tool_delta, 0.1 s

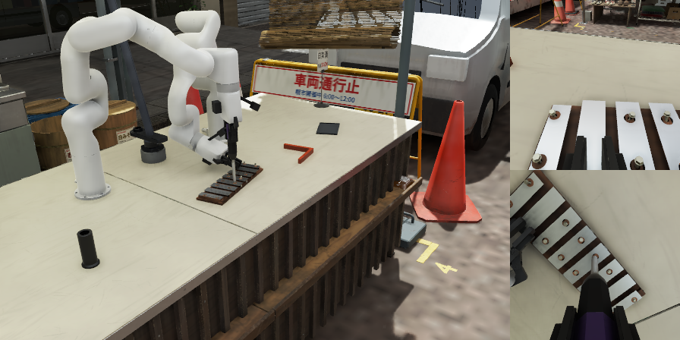R -98 553 1541, 1 100 -1, 39 -2 -92, 28. L -102 715 1672, 85 37 -38, -40 0 -91, 13. Camera 757, -1 41 91, 100 3 0

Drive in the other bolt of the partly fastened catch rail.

R501502500501500500472 L493499503500498500500
